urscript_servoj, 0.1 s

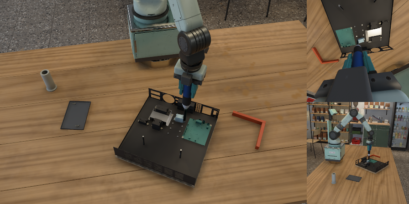R joints 4 35 17 111 -15 37 54, 444 36 199, -1 0 -100, -53 -85 1, 32. Camera 1050 -164 892, -64 8 -76, 15 99 -2
servoj([0.0781, 0.6025, 0.2888, 1.9402, -0.2632, 0.6433, 0.9399])
rq_move(168)

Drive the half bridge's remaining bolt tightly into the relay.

servoj([0.0781, 0.5919, 0.2940, 1.9309, -0.2564, 0.6639, 0.9376])
rq_move(253)
